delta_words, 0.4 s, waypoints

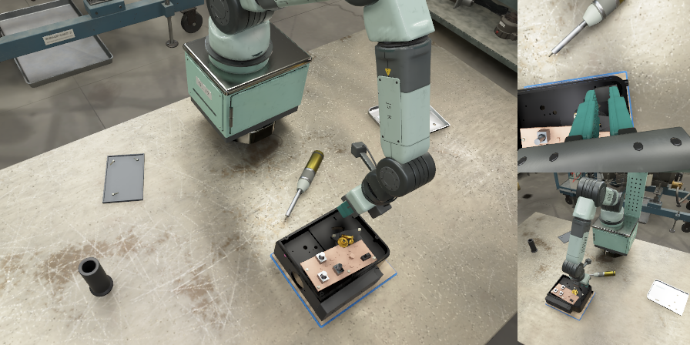R 257 721 458, -15 95 25, 82 -2 57, 18. Camera 829, 6 80 60, 100 -8 0

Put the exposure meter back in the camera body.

R left 1 down 11 away 2 tipaway 2 cw 1 tipleft 2 close 18
